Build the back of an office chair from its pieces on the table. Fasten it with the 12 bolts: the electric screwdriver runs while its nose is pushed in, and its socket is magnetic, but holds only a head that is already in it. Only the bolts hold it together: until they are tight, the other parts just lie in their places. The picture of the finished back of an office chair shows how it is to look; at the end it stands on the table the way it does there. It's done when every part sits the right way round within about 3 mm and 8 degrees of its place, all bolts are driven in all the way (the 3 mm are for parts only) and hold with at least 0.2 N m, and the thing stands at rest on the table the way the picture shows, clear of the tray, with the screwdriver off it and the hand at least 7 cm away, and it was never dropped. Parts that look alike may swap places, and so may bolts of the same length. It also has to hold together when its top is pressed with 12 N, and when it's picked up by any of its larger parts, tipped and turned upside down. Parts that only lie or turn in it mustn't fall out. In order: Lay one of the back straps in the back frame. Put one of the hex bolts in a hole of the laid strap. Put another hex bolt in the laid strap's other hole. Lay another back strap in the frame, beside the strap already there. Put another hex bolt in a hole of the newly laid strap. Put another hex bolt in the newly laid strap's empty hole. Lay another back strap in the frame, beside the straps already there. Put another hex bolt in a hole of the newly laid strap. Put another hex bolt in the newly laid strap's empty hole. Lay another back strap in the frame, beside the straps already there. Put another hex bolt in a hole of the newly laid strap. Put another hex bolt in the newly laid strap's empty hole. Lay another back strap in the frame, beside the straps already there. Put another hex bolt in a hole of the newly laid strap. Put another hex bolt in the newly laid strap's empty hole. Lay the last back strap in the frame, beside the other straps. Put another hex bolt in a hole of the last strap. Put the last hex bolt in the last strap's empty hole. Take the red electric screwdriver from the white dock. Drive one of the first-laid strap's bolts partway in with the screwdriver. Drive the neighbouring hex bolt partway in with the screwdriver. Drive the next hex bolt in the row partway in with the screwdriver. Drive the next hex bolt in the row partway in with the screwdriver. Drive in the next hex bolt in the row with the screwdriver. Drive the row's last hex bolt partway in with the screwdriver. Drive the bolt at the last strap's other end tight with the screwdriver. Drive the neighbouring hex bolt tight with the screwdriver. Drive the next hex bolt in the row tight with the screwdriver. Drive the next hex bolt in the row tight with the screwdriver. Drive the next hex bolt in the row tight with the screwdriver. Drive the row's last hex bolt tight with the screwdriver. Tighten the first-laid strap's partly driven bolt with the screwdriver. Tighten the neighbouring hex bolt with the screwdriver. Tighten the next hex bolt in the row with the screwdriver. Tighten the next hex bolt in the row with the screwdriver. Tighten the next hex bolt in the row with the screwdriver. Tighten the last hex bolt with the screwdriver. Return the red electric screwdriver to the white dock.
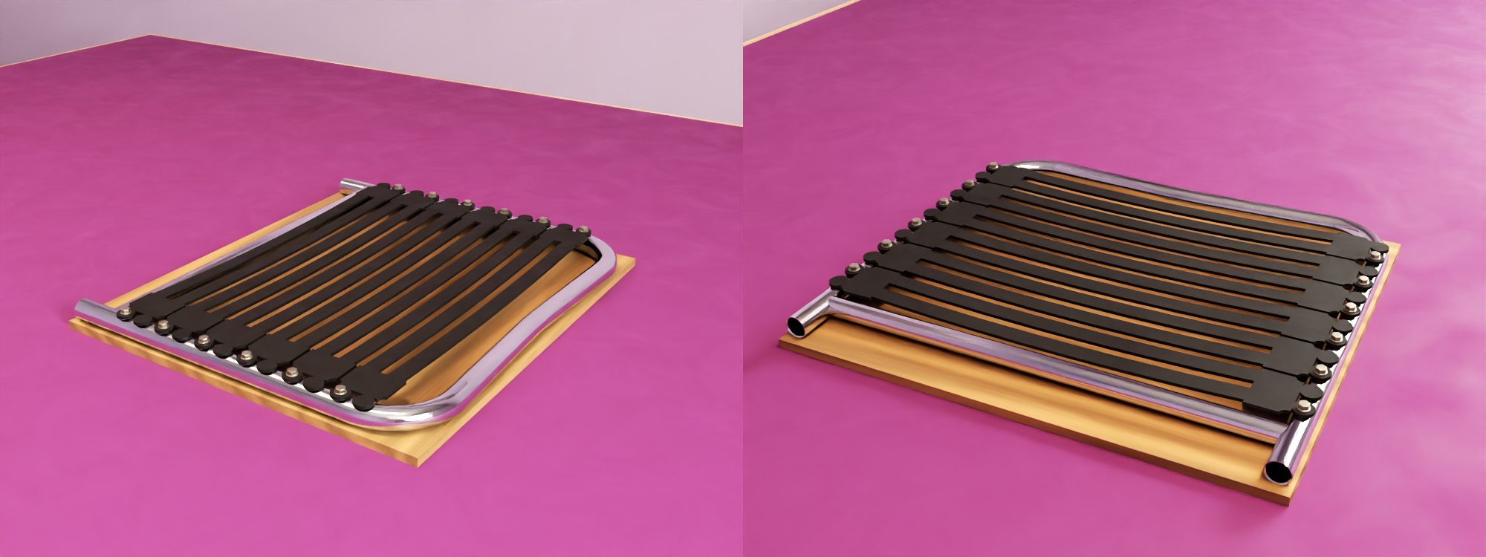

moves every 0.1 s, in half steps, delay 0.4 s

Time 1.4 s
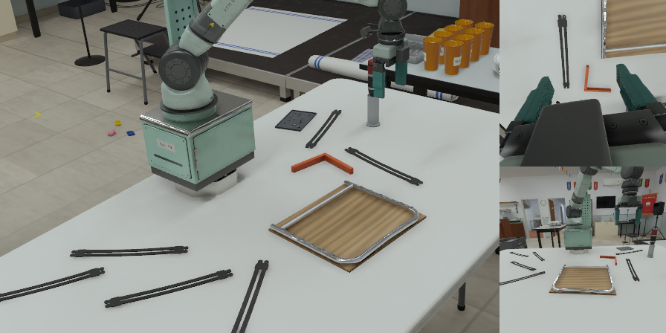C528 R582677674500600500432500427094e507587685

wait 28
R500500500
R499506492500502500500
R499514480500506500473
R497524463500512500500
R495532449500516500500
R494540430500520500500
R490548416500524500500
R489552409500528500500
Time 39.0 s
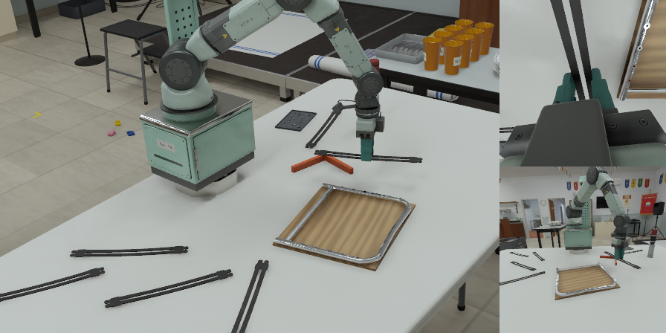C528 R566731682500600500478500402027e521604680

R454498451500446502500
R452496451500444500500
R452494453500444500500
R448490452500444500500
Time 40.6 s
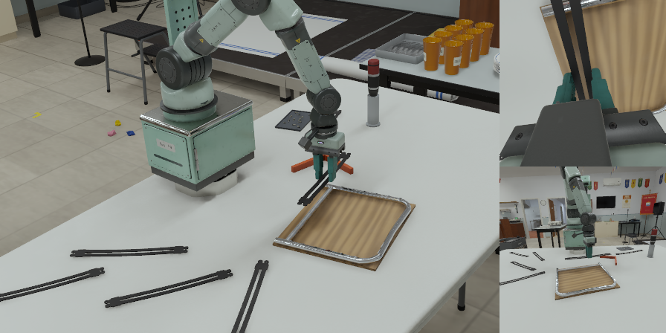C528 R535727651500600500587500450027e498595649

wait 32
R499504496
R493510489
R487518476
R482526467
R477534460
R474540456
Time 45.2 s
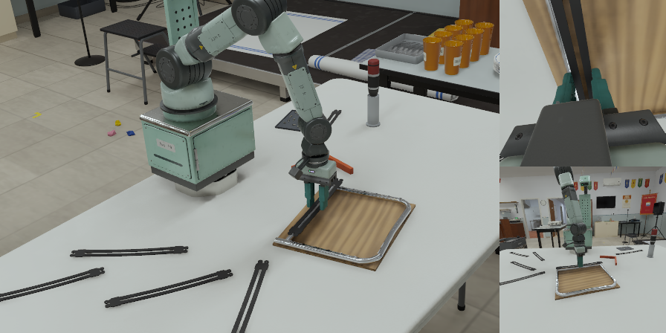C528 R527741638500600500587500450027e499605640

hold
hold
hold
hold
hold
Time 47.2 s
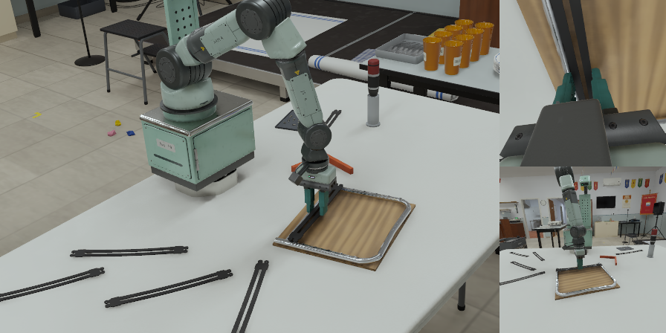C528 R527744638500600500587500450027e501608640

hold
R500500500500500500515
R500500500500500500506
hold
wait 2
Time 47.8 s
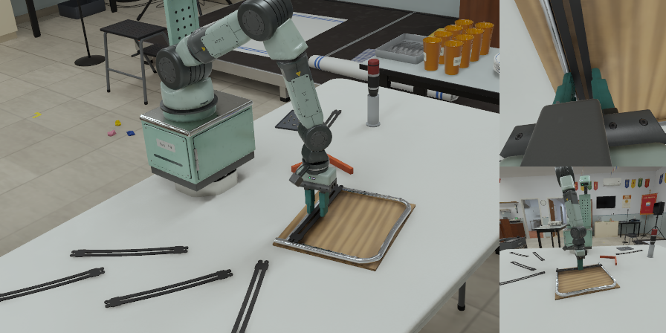C528 R528745638500600500587500450029e502609640

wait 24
R500498500
R500492500
R501484504
R502474512
R506470527498500502500
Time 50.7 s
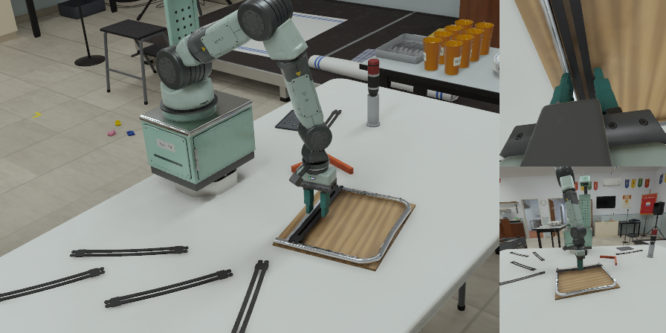C528 R528745638500600500587500450033e502609640

R510468546495500503500
R513470566495500503540
R517474581493500503540
R519478592493498503540
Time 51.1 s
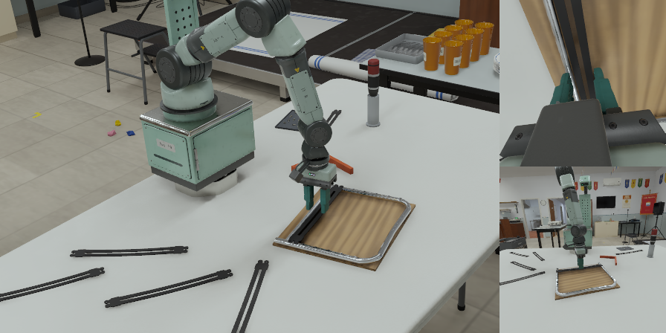C528 R528742639500600500587500450033e501606641

R518482600493498503540
R516486601493500505540
R514492601493500505527
R512496601493498503500
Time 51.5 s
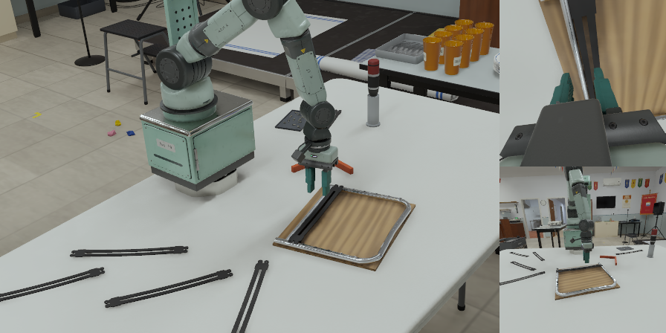C528 R530735652498600496586500450038e506599655

R508498598493498503500
R506500600493500505500
R506500602493500505500
R503500604495500503500
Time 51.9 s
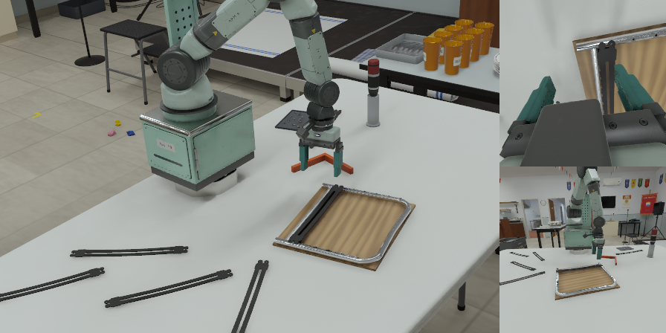C528 R534732673495599491587500450094e513596676

R503498605495498503500
R499496603493498503500
R500496601493500503500
R499498605493500503500
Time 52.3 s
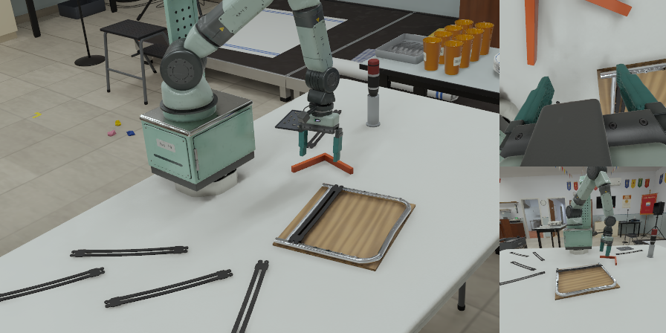C528 R535732694492599486587500451094e517596694

R495500602493498505500
R493502604495498503500
R491504606495500503500
R489502604493500503500
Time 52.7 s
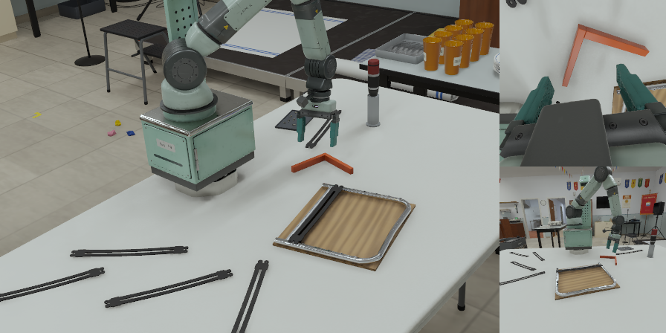C528 R535731719490598481587500451094e517599713

R487502605493498503500
R486502601493498503500
R484504597493500503500
R480504598493500503500
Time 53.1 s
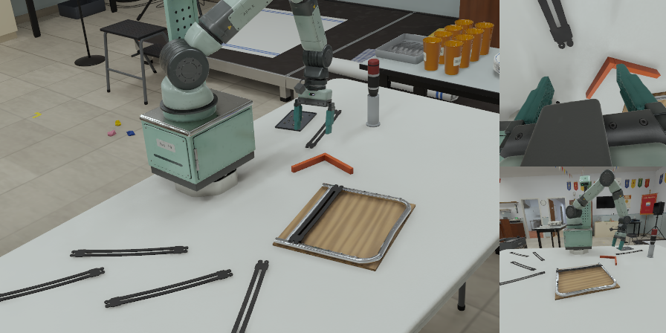C528 R534732738488597477588500452094e517603723

R478502600495498503500
R478500600495498505500
R478502598493500503500
R477504594493500503500
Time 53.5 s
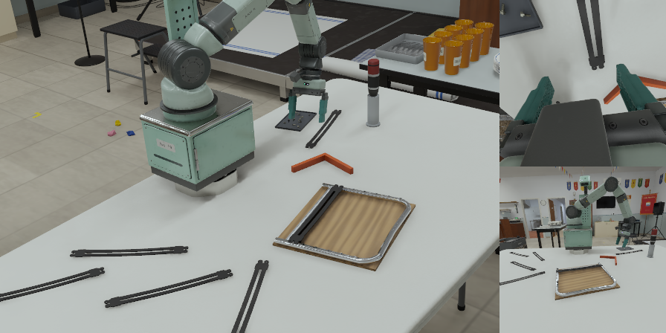C528 R531732762485595471588499452094e514612740

R476502581495498503500
R481502564496498501500
R485502546498500502500
R490502529
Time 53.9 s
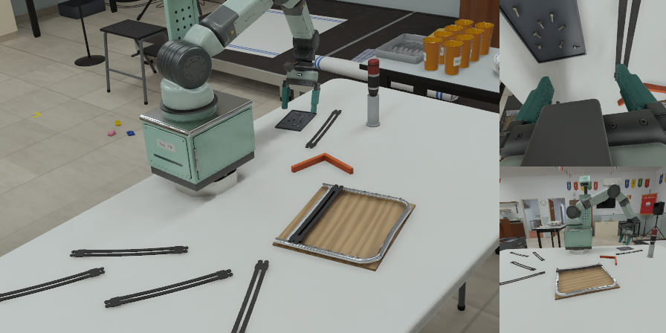C528 R526732783483593466588499453094e510622753

R498500512500500500500
hold
hold
hold
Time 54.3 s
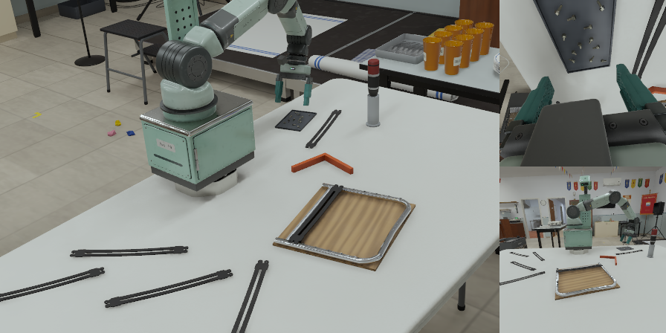C528 R522733795481591464589500454094e508627758

hold
hold
hold
hold
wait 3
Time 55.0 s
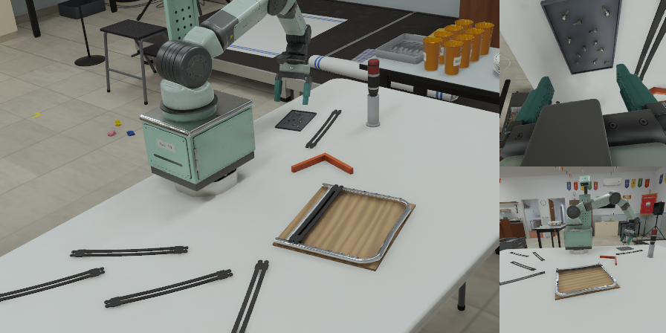C528 R522733797481591464589500454094e507628759

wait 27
R498498500
R498492502
R489486508506502503500
R477484519513506506500
R479488517511506506500
Re487486504
Re480488515
R486494512510504501460e480478509
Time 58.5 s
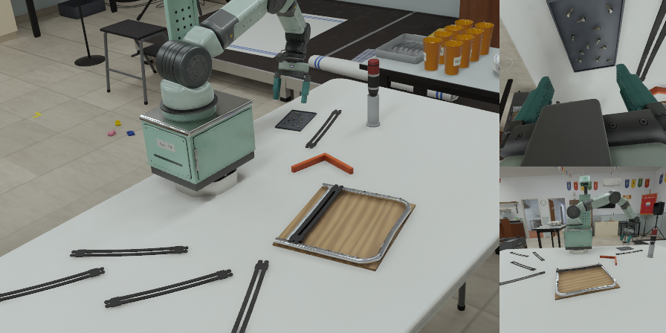C528 R519730798479593468588504452094e507625758

R460486537523514507460
R445482557535522509460
R440484564543530508460
R447486561544534504460
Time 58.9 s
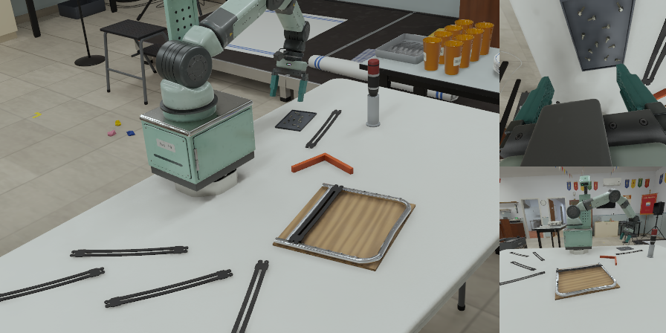C528 R518730800477593471587506451094e507624758

R460488557543536498461
R480492544538534489500
R498496526535530479500
R515500508533524468500
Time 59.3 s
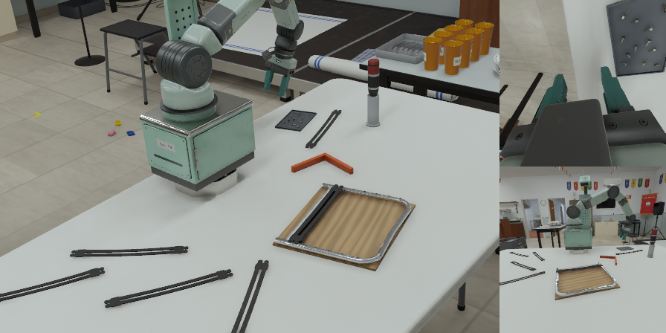C528 R505726813470595505575527439037e506614753

R528500490528518458500
R536502473523518455500
R542506460517522454500
R546518444508528457500
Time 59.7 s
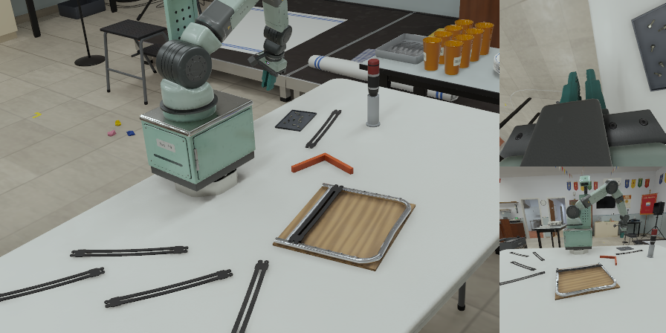C528 R503725819484593532565535433013e505608749

R546528432501534462500
R546538422497538467500e458530551
R545544413492538469500e490544539
R540548415490534474500e510550530
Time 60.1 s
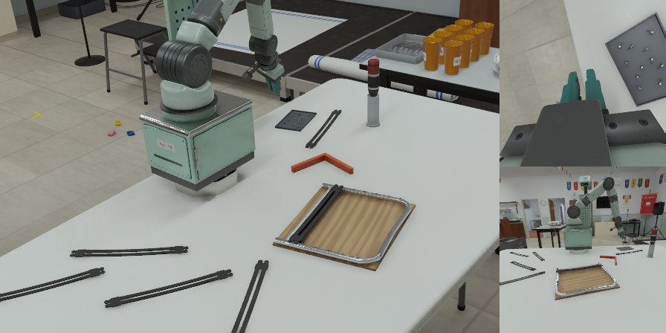C528 R512727811523586545563522426013e488600757

R528544431491526480500e512550526
R517538450492518485500e511544522
R508530469493510491500
R504522486497504495500
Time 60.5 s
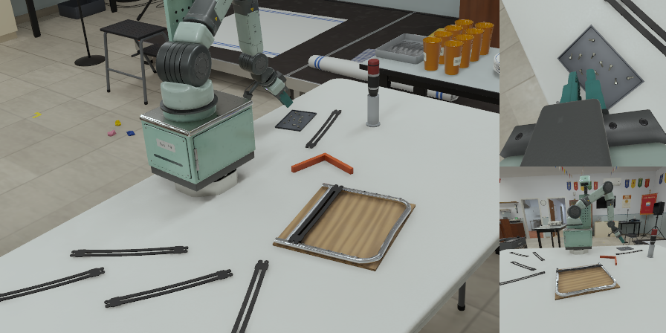C528 R522736794551580532545507411013e484608765

R503514496
R500508500
hold
hold
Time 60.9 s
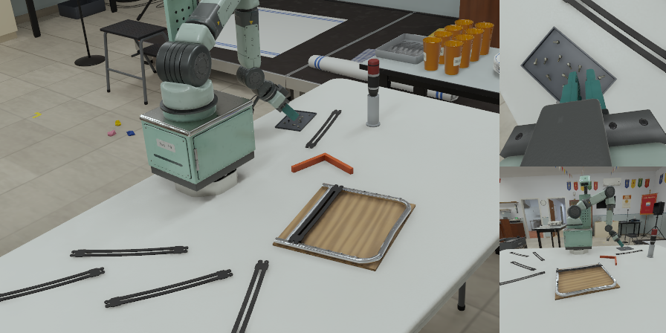C528 R524742786560577524538500407013e486615769

R500500500
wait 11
R500504500
R500512500
R500518498
R500518498
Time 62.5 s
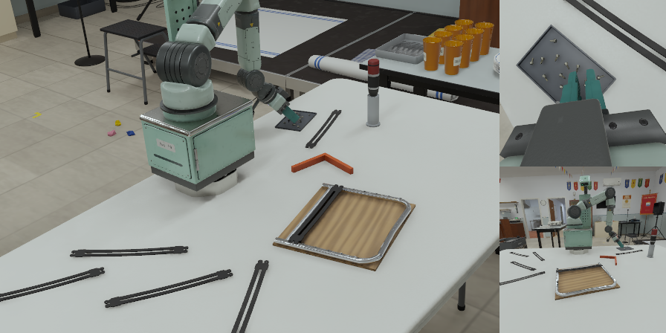C528 R524743786560577524538500407013e486617769

hold
hold
hold
hold
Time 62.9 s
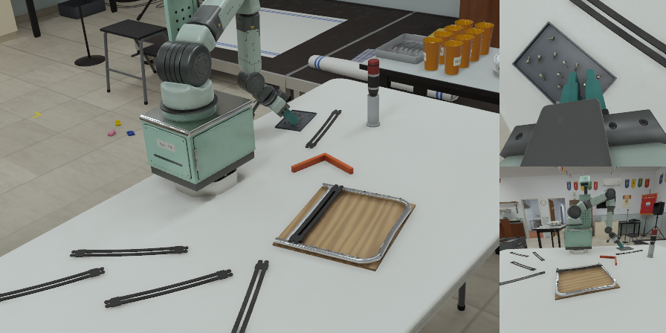C528 R524746786560577524538500407013e487619770

hold
hold
R502502500e507502497
R502504500
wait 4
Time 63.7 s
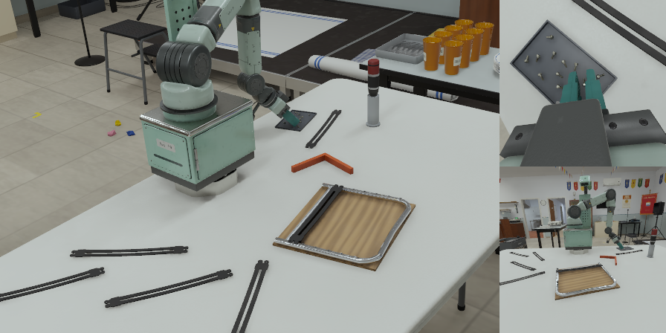C528 R525747786560577524538500407013e488620770

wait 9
R498502500500500500494
hold
hold
hold
hold
R500502500500500502497
hold
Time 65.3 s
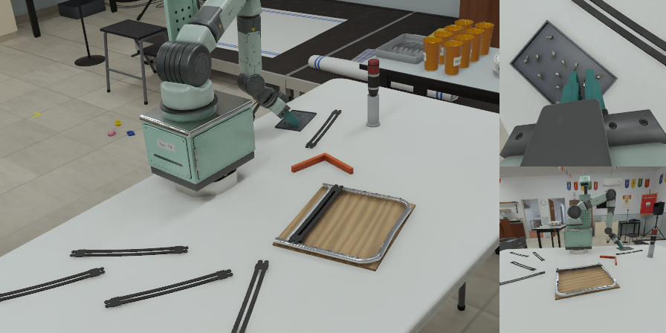C528 R524747786560576524538500407007e488620770

hold
hold
hold
hold
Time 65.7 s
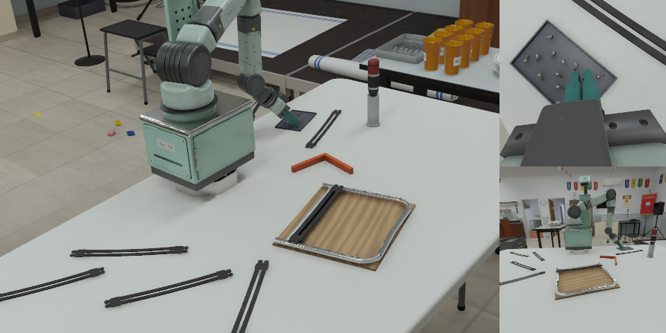C528 R524747786559577524538500407006e488620770

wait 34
R500496498500502500500
R501490496
R504480486499506504500
R506472471497512510500
R510470447495520518500
R511472425494528525500
R515476407493534531500
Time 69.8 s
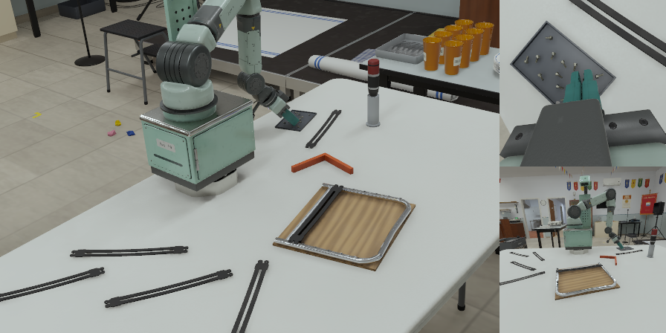C528 R524745785559577523537500407006e488619770

R515482397495538534500
R511488393497538536500
R510490388499540536500
R505492392501538536500
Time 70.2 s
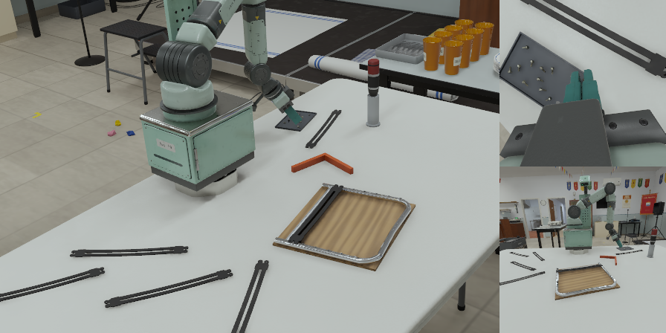C528 R527739770548587509517501401006e493606759

R501496393503538535500
R499498391507540535500
R499498395509540536500
R498500399511538534500
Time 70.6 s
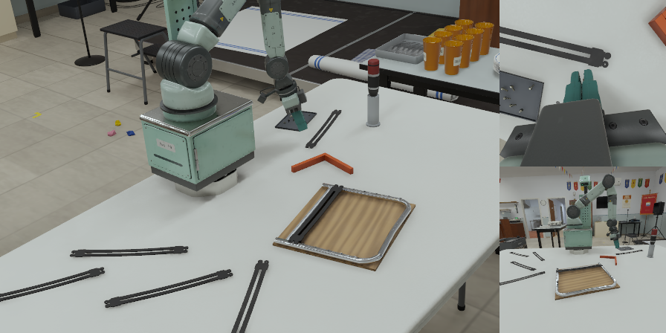C528 R529737747525597498489501401006e502599743

R496502398514538532500
R494502402516538531500
R494500402518538529500
R492498402520538527500
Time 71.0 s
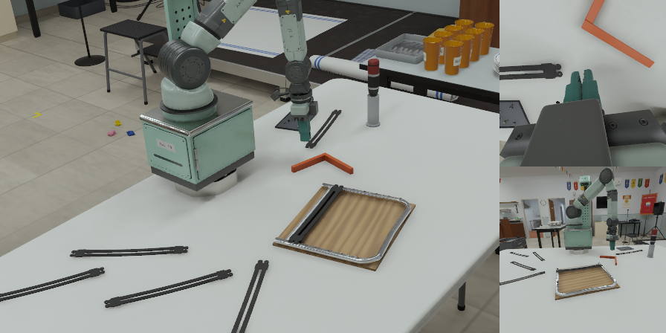C528 R529736725500600501460501408006e512597723

R492496404523536525500
R489498406523536523500
R487498405525538524500e510532400
R487496405523538520500
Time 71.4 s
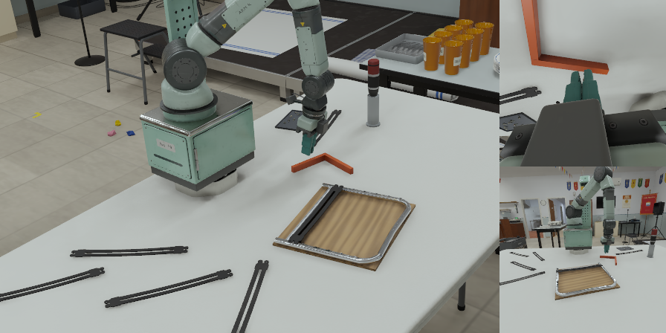C528 R527736706482597515439501421006e518599706

R487494405522538515500
R486496403519538511500
R484498401515538508500
R484498401509538505500
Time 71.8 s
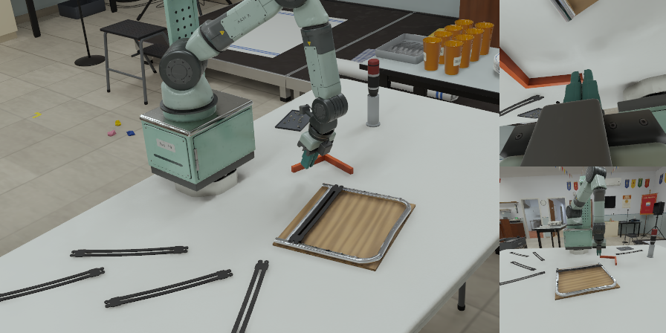C528 R525735684473588540417500444006e522606678

R482498400504540503500
R480500400502540500500
R478500402500538500500e465516436
R476502402500538500500
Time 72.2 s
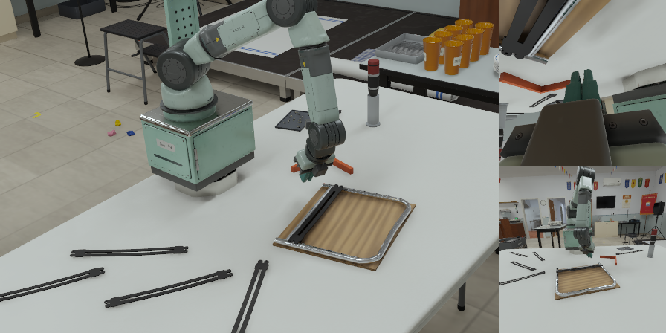C528 R522734663481581556405500468006e517612658

R476504402500538500500
R472508399500540500500
R470508399498540500500
R468510400498542500500
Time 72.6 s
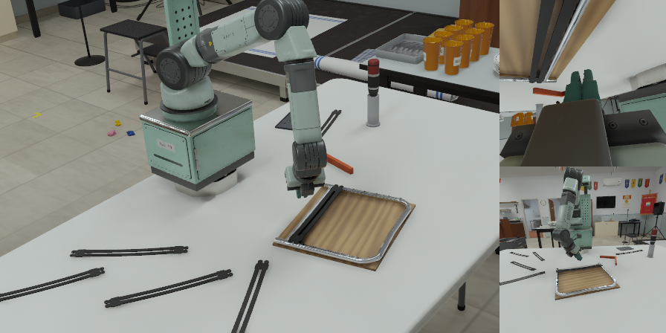C528 R518734645496580560400500493006e512614647

R469512407500540500500
R470516413500538500500e460534454
R474516428500530500500
R480516445498522500500
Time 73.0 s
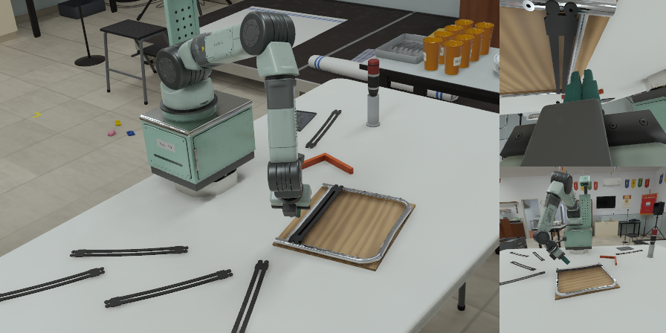C528 R511736621515580558403500526006e500620631

R485516462498516500500
R493514481
R497510493
hold
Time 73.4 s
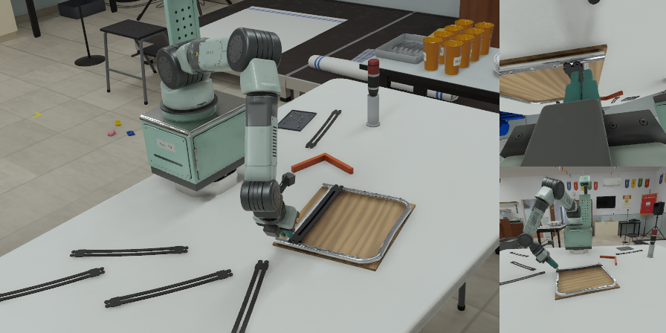C528 R506739606527580553411499546006e494625624

hold
R500500500
hold
hold
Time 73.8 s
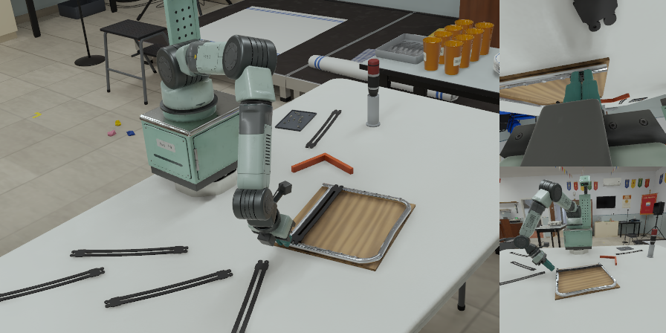C528 R504741603529581551413500550006e491628621

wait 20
R502500500
R507504507
R512510514
R512510516e500500500
R509506509
hold
hold
hold
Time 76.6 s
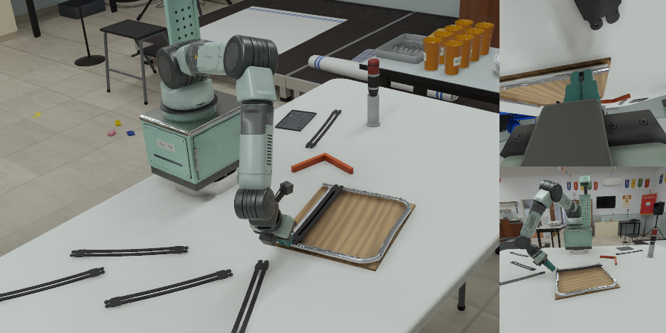C528 R506743605529581551413500550006e492629621

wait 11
R498500498
Re491498495
hold
hold
hold
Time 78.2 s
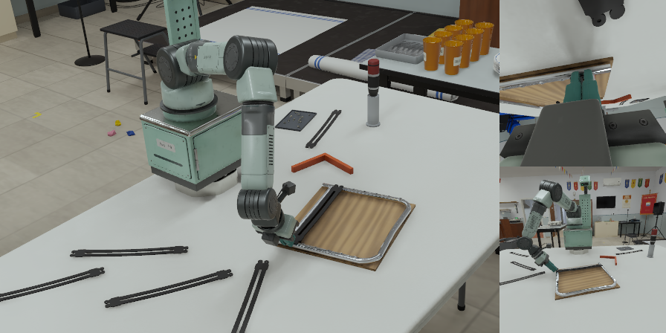C528 R507743605529581551413500550006e491628621

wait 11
R500502500
R500504500
R500506500e491502495
hold
hold
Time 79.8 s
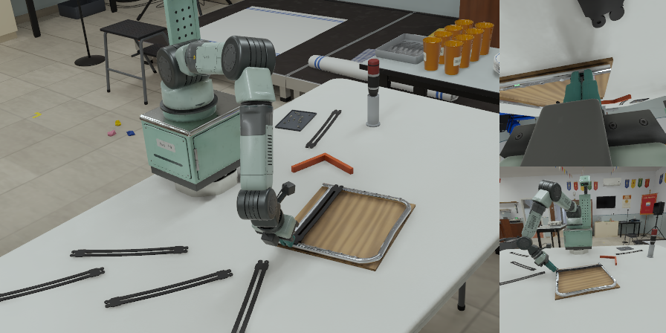C528 R506743605529581551413500550006e490628621

hold
hold
hold
hold
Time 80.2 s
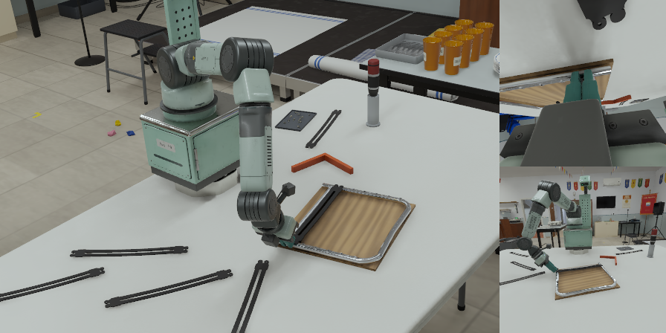C528 R506744605529580552413500550006e489628620

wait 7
R500502500500500500505
hold
hold
hold
hold
hold
hold
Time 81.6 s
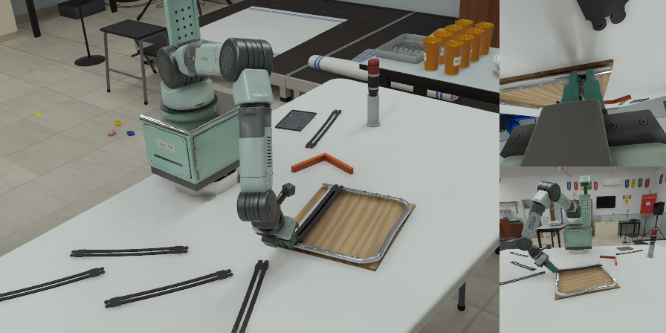C528 R506744605529580552413500550011e489629620

hold
hold
hold
hold
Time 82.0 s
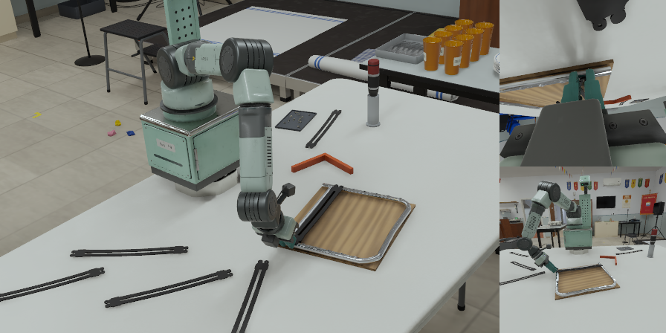C528 R506744605529580552413500550011e489629620

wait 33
R500498500
R500492500
R503484508499498504500
R507480521501494508500
R512478540502488512500
R520476559505484519500
